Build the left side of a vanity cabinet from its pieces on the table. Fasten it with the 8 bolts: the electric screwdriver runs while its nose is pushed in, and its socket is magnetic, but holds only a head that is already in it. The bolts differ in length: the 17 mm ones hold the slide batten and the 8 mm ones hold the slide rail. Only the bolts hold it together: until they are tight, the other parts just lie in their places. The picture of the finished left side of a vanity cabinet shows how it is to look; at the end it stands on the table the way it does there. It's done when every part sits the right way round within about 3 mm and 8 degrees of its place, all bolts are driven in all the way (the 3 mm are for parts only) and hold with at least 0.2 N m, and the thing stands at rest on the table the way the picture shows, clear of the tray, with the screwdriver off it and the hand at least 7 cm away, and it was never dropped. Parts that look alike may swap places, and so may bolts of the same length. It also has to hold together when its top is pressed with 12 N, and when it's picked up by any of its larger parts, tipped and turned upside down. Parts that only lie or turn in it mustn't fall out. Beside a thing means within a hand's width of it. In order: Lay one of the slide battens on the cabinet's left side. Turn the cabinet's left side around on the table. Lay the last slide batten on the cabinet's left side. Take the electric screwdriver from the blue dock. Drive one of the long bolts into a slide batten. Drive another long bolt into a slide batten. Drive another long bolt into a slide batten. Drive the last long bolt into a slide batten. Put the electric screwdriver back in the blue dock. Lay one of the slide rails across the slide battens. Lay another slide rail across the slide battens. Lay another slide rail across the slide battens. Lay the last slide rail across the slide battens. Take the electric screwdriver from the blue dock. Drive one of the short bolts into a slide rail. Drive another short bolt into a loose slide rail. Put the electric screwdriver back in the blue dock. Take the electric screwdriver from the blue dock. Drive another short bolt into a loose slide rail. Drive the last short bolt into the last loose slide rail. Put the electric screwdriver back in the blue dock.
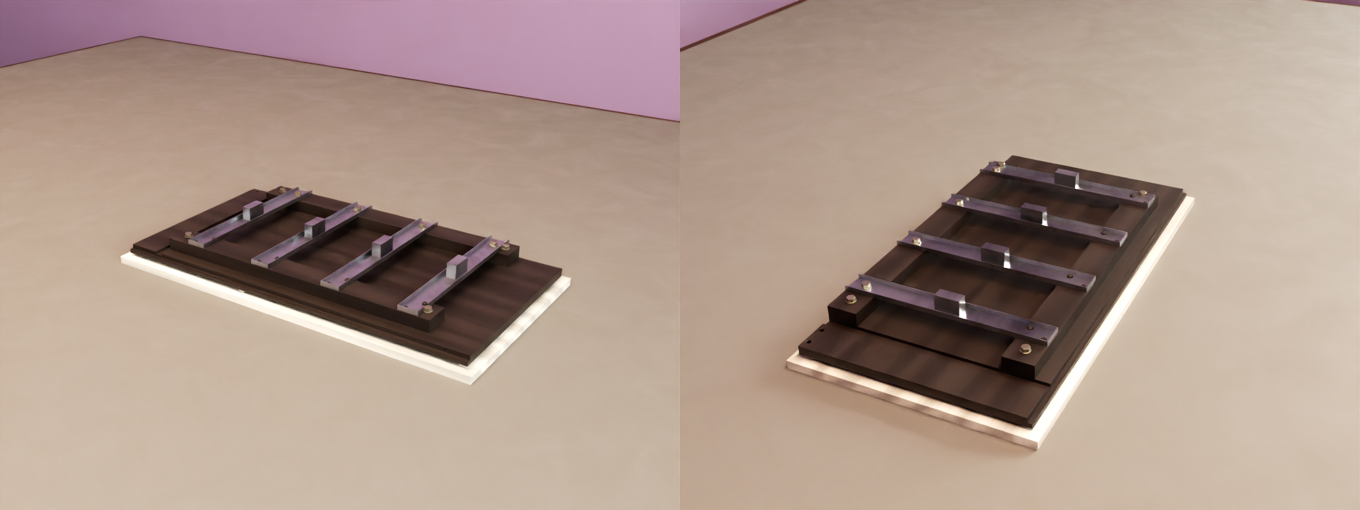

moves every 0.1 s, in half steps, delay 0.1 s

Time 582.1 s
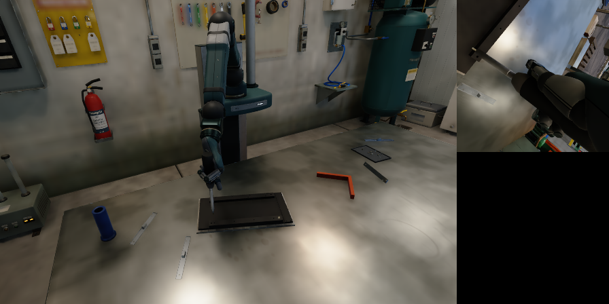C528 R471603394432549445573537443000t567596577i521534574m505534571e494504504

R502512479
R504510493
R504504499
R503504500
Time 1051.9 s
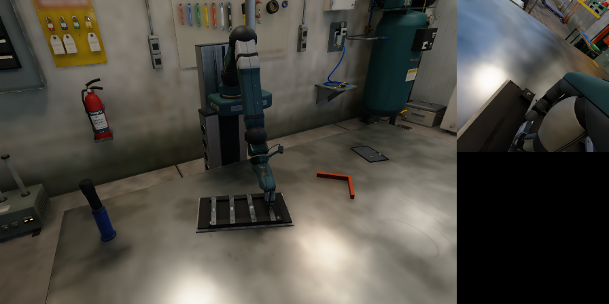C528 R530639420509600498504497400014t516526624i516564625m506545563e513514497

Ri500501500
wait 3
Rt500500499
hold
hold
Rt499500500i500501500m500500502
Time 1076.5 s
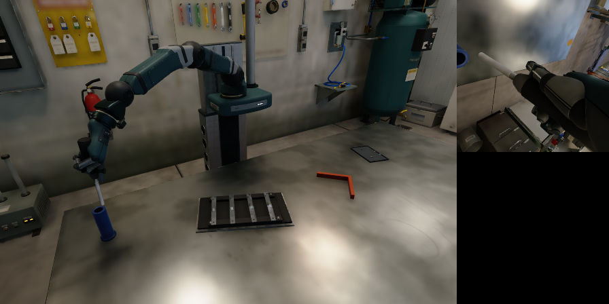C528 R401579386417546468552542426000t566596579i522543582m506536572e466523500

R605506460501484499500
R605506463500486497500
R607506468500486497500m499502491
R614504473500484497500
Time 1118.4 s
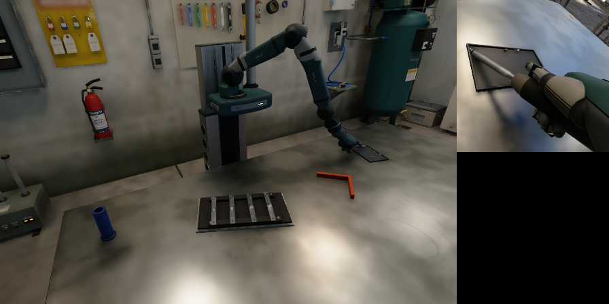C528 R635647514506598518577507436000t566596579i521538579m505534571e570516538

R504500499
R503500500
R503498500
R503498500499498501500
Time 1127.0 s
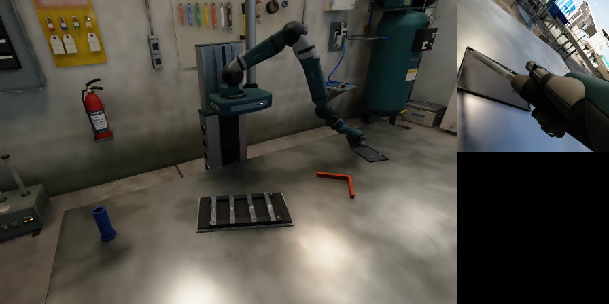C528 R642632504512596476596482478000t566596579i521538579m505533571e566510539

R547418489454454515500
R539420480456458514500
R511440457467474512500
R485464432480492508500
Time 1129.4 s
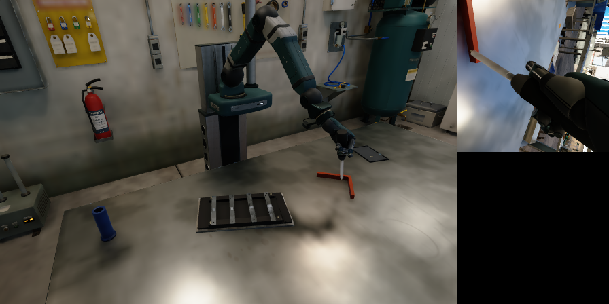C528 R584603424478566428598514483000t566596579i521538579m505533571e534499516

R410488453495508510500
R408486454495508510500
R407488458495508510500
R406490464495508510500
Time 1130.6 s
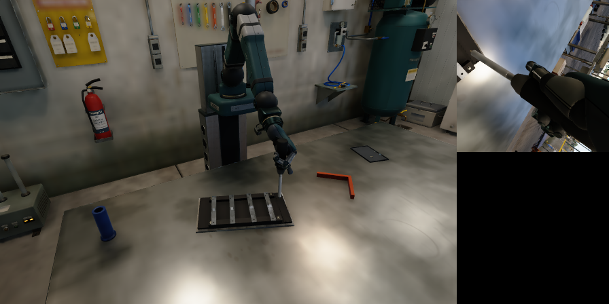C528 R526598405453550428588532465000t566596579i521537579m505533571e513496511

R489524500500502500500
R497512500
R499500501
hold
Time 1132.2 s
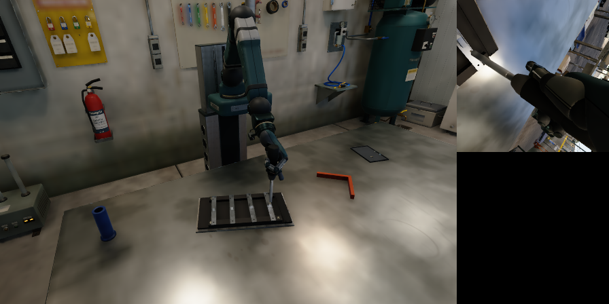C528 R523602405452550428587532464000t566596579i521537579m505533571e513498509

hold
hold
hold
hold
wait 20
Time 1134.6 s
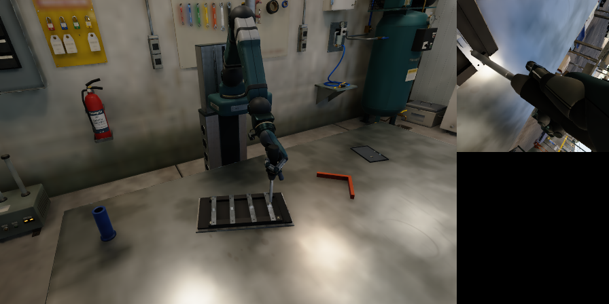C528 R523602405452550428587532464000t566596579i521537579m505533571e513498509

hold
hold
hold
hold
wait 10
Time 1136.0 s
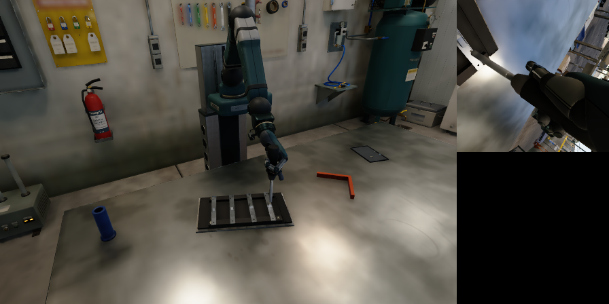C528 R523602405452550428587532464000t566596579i521537579m505533571e513498509

hold
hold
hold
hold
hold
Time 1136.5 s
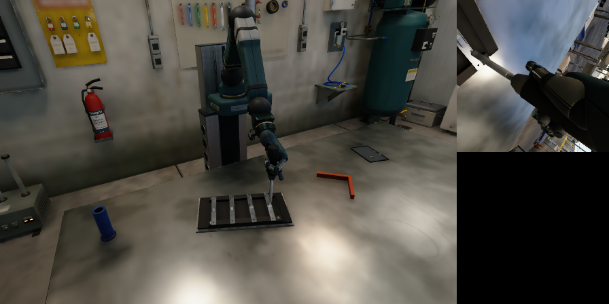C528 R523602405452550428587532464000t566596579i521537579m505533571e513498509

hold
hold
hold
hold
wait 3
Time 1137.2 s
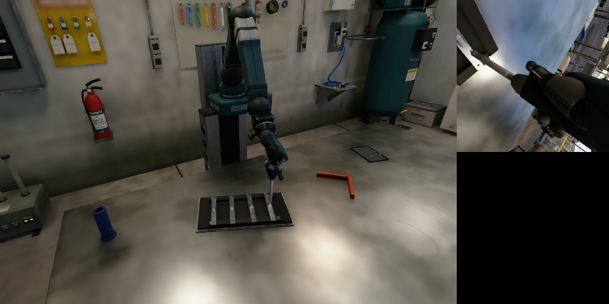C528 R523602405452550428587532464000t566596579i521537579m505533571e513498509

hold
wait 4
R502502485
R503506462
R503512448499502499500
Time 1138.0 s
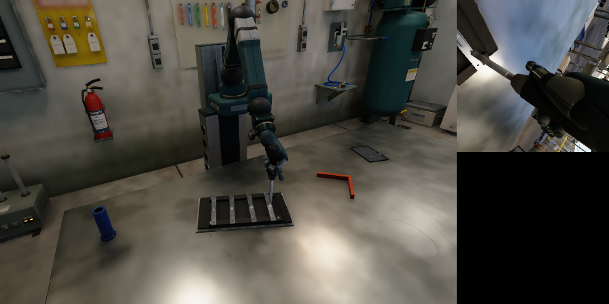C528 R523603401452550428587533464000t566596579i521537579m505533571e513500507

R502516449
R503514468
R503514489
R503510500
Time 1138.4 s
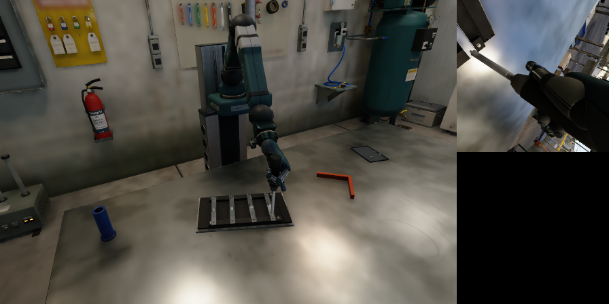C528 R523606394451549428587532463000t566596579i521537579m505533571e513506502

R501506504
hold
R501502501
R501502501
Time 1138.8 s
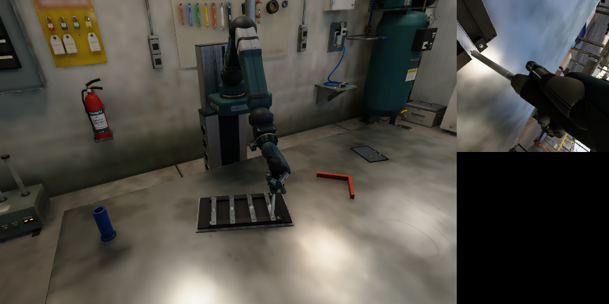C528 R523607394451549428587532463000t566596579i521537579m505533571e513507502

hold
hold
hold
hold
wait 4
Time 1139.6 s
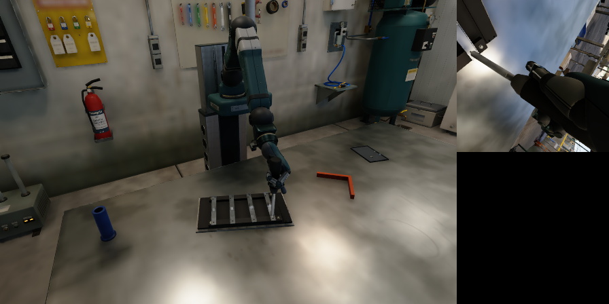C528 R523607394451549428587532463000t566596579i521537578m505533571e513507502

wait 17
R500498500
R501492501
R503492497
R504494493
R502500493
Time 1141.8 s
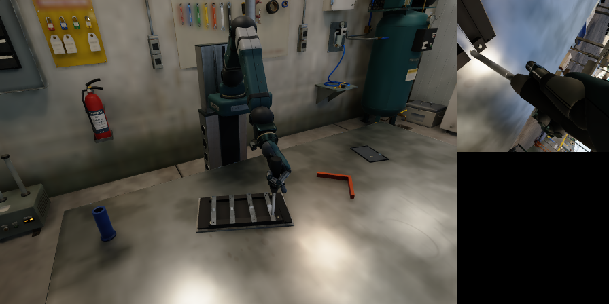C528 R524607394451549428587532463000t566596579i521537578m505533571e514506502

hold
R501500499
R503502500
hold
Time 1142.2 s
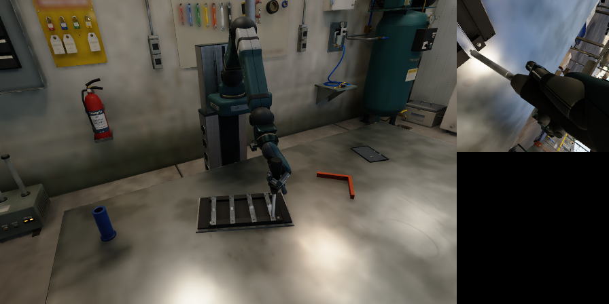C528 R523607393451549428587532463000t566596579i521537578m505533571e514507502

R501502501
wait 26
R503498500
hold
R503500500
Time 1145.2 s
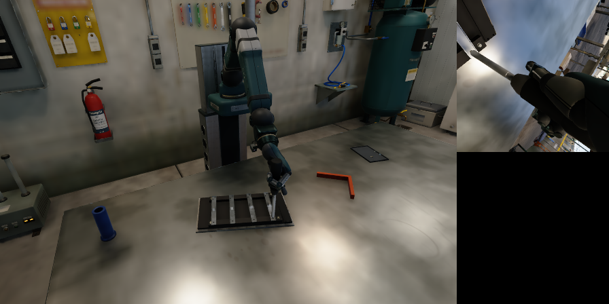C528 R524608393451549428587532463000t566596579i521537578m505533571e514507501

hold
R501502501
R501502501
R501502501
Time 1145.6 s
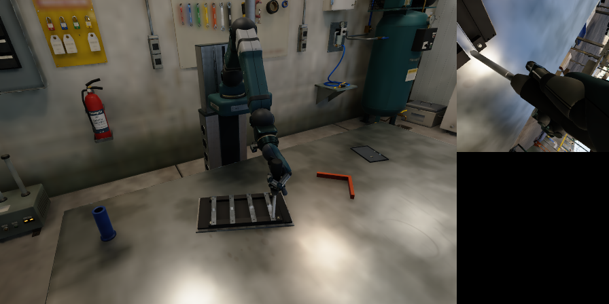C528 R524608393451549428587532463000t566596579i521537578m505533571e514508501

hold
hold
hold
hold
R501500501
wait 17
Ri500501497m500502498
Ri500500495m500502496
Ri500500494m500502495
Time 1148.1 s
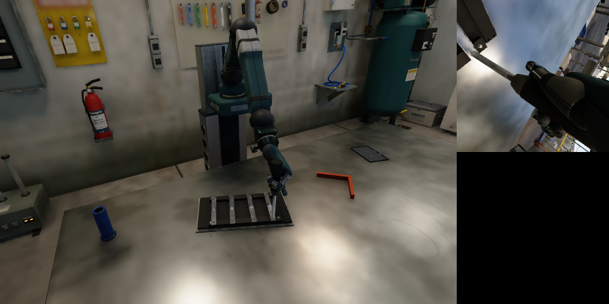C528 R524608393451549428587532463000t566596579i521538579m505534571e514508501

R501504499
Ri501499492m500503490
R500506500
R500508500
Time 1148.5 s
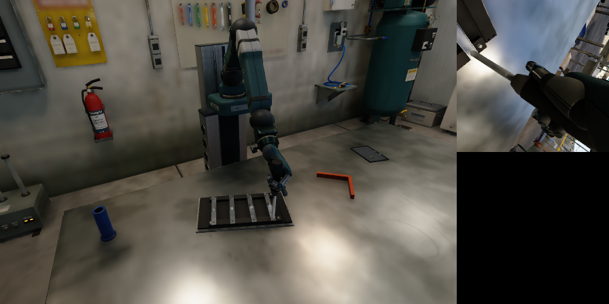C528 R524609393451549428587532463000t566596579i521537577m505533570e514508501

R500508500i500499492m500503490
R500508500
hold
hold
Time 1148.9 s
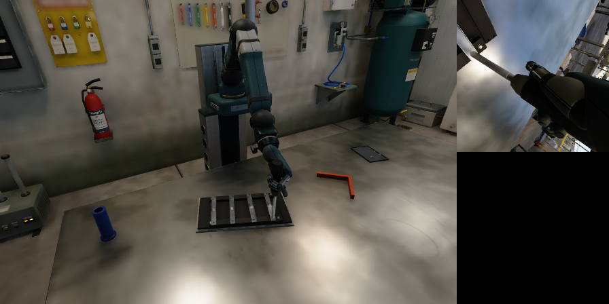C528 R524609393451550428587532463000t566596579i521536576m505532569e514509501

R499508501i500499492
hold
hold
hold
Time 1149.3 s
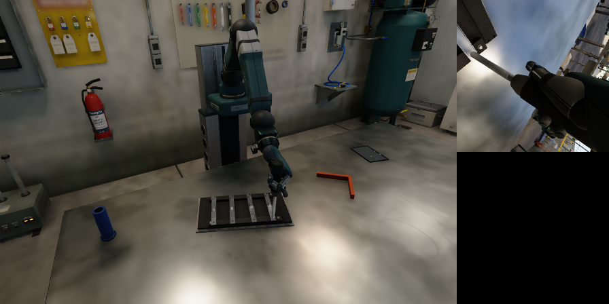C528 R524609393451550428587532463000t566596579i521536576m505532569e514509500

Rm500503490
hold
R499508501
hold
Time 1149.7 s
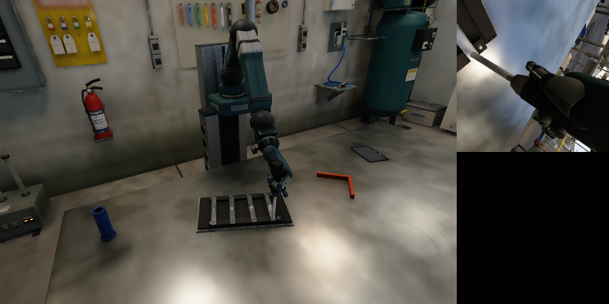C528 R524609393451550428587532463000t566596579i521536576m505532569e514509500

hold
hold
hold
R499508501
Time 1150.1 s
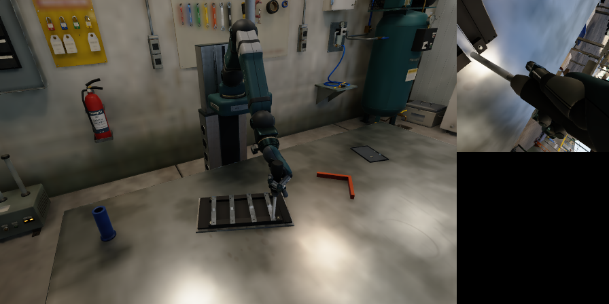C528 R524610393451550428587532463000t566596579i521535576m505532568e514509500

hold
hold
hold
hold
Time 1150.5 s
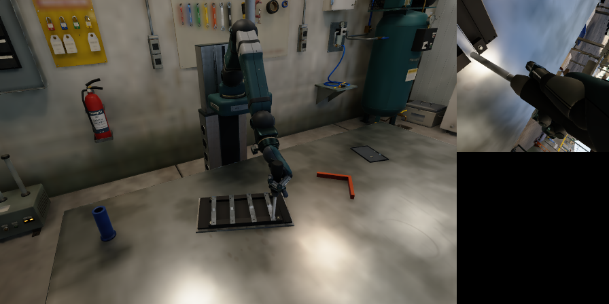C528 R524610393451550428587532463000t566596579i521535576m505532568e514509500

hold
R497508500
hold
hold
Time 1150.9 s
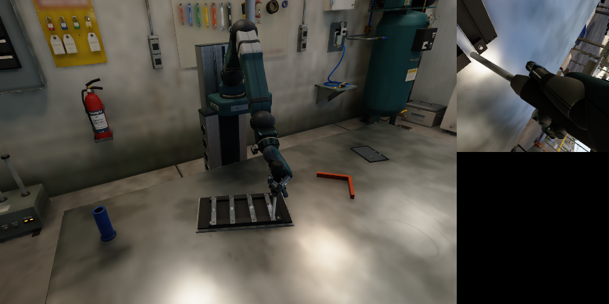C528 R524610393451550428587532463000t566596579i521535576m505532568e514509500

hold
R497508500
hold
hold
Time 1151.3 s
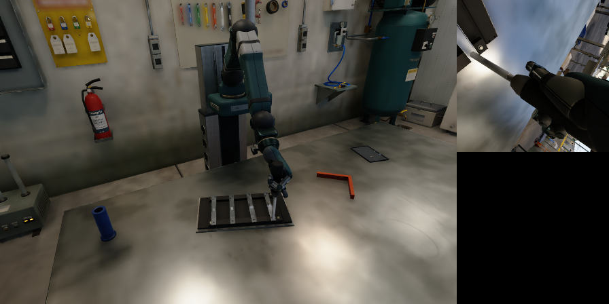C528 R524610393451550428587532463000t566596579i521535576m505532568e514509500

R499508501
hold
hold
Ri501500492
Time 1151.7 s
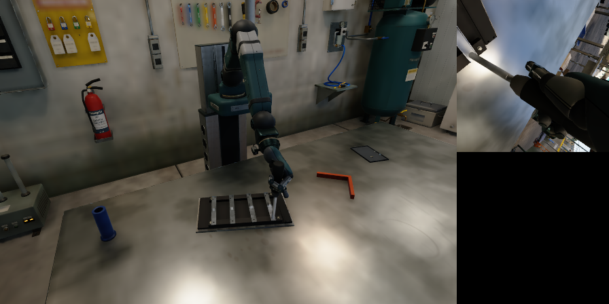C528 R525610393452549428587532463000t566596579i521535576m505532568e514509500

R496508501
hold
hold
hold
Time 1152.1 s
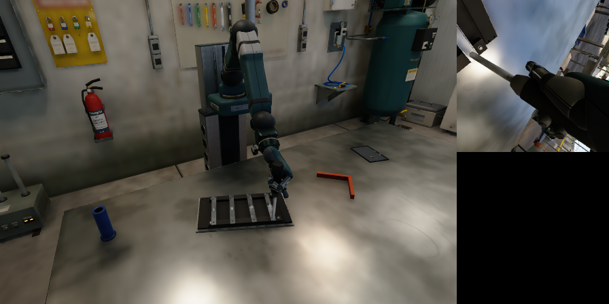C528 R524610393452550428587531463000t566596579i522535576m505532568e514509500

hold
R499506501
R500504500
R500500500
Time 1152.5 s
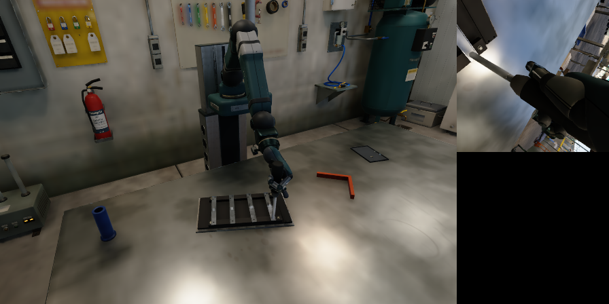C528 R525610393452550428587531463000t566596579i522535576m505532568e514509500

R500498500
R501498501500500500500i500500492
hold
hold
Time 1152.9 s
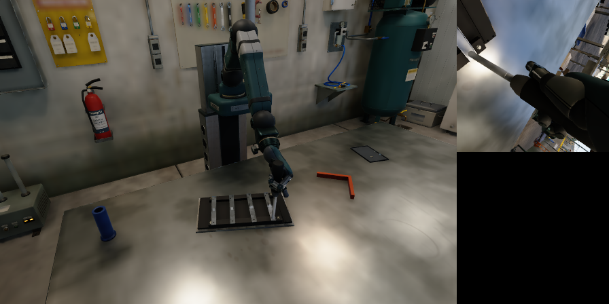C528 R525610393452549428587531463000t566596579i521535576m505532568e514509500

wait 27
R500500500i500500493
R500498500m500503492
R503498497501498501500i500500494
R509498497501496504500
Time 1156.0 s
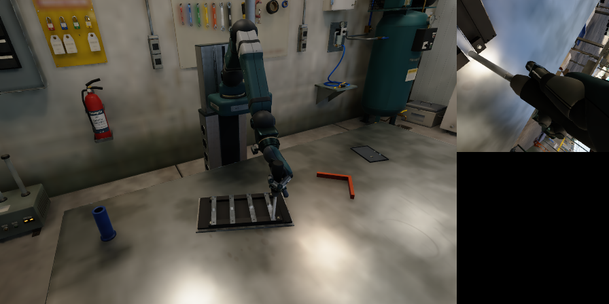C528 R525609392452549428587532463000t566596579i521535576m505532569e514509500

R517498495504490510500i500500495m500503493
R529500493507484516500
R536502491508478520500
R540502493509474524500
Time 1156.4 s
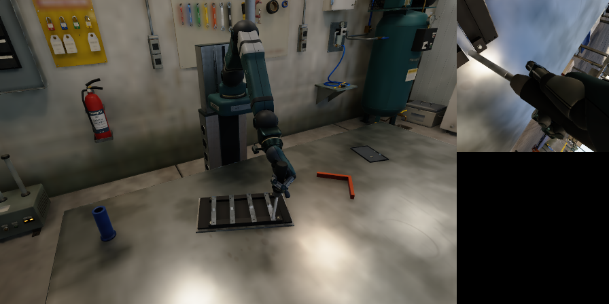C528 R529609391453547425587540471000t566596579i521535576m505532569e516511500

R541504494509474524500
R543506493509472524500
R541508497509472524500
R541510500508472523500i500500495
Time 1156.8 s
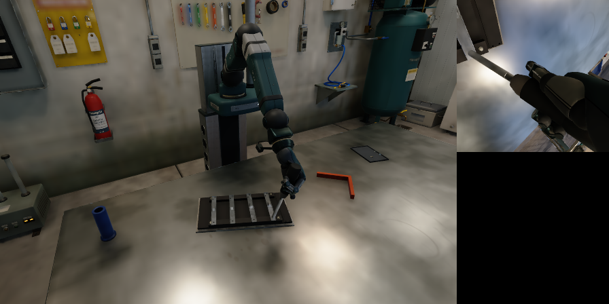C528 R537611389460544420582557491000t566596579i521535576m505532569e520514499

R538510503508472523500
R538512506508470523500
R535512508506470521500
R534512510506472521500
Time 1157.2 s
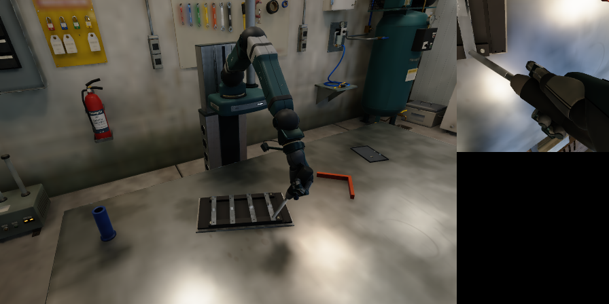C528 R546613390471543414569571512000t566596579i521535576m505532569e524516498

R529510508507476516500
R522506506505482512500
R514502506504488507500
R508496503
